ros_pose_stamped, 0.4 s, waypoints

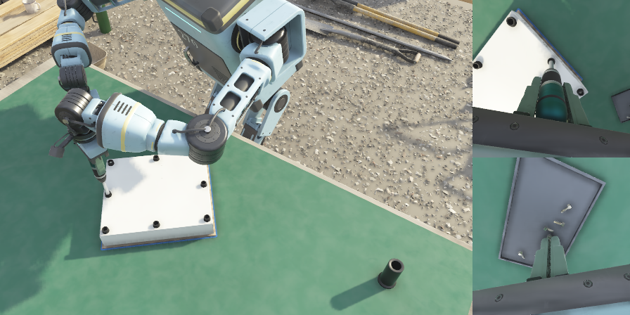R 443 -226 776, -1 -3 -100, 97 -25 0, 2. L 560 131 954, 1 0 -100, 0 -100 0, 31. Base. Camera 745 915 1819, -43 -49 -76, -76 65 0
right_pose: {position: {x: 0.4433, y: -0.2258, z: 0.7757}, orientation: {x: 0.790, y: 0.613, z: -0.012, w: 0.010}}
right_gripper: {position: 0.0020}
left_pose: {position: {x: 0.5604, y: 0.1314, z: 0.9543}, orientation: {x: 1.000, y: 0.000, z: 0.004, w: 0.002}}
left_gripper: {position: 0.0311}
base: {forward: 0.0000, left: 0.0000, turn_left: 0.000}

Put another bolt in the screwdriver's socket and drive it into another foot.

right_pose: {position: {x: 0.4437, y: -0.2234, z: 0.7849}, orientation: {x: 0.790, y: 0.614, z: -0.013, w: 0.009}}
right_gripper: {position: 0.0000}
left_pose: {position: {x: 0.5604, y: 0.1315, z: 0.9558}, orientation: {x: 1.000, y: 0.000, z: 0.003, w: 0.005}}
left_gripper: {position: 0.0000}
